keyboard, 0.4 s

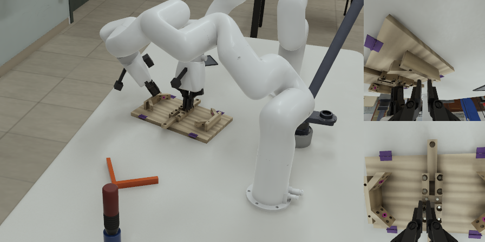R 55 833 1533, -5 98 -21, -84 7 54, 6. L -71 815 1593, 53 84 12, -22 0 98, 11. Camera 896, 2 51 86, 100 -4 0

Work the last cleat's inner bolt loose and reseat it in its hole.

R> x6
